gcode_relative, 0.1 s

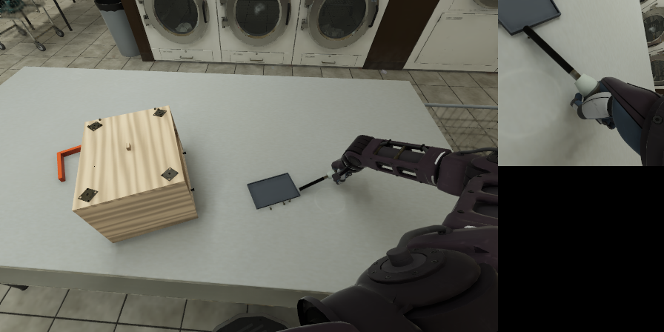R 375 -497 20, -37 -21 -91, 93 -15 -34, 0, tips 30 53 86, 17 30 59, 5 29 59, -8 25 55, -18 25 53. Base. Head -26 51. Camera 119 -37 649, 56 -27 -78, -44 -90 0

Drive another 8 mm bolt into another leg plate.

G91 G1 X1.8 Y-4.3 Z0.5 A-0.1 B0.0 C0.3 S0.0
